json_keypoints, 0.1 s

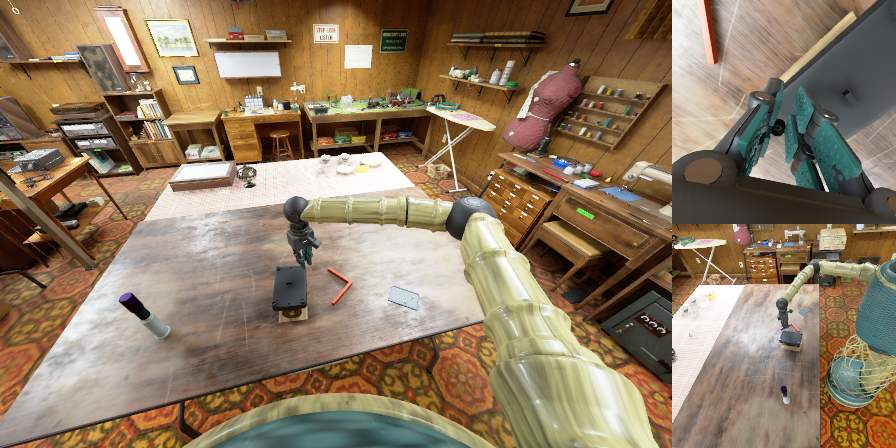R 710 83 936, -1 0 -100, -57 82 1, 14. Camera 136 -5 1577, 77 -5 -63, -6 -100 0
{"arm": {"points": [711.4, 82.6, 1055.6, 720.2, 68.7, 935.5, 700.8, 96.9, 935.7]}}

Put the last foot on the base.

{"arm": {"points": [711.6, 82.4, 1052.4, 718.6, 71.1, 932.3, 702.8, 94.1, 932.5]}}
